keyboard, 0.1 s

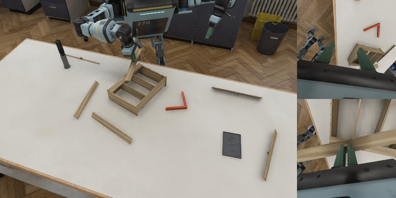R -106 892 1104, 18 98 11, -26 16 -95, 7. L 347 791 1195, -24 96 -17, -44 -26 -86, 60. Base. Camera 1107, -1 75 66, 100 2 0

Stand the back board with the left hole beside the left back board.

R> a5 f8 s11 k1 e5 j3 x7 L> d15 f4 w1 q3 l2 z2
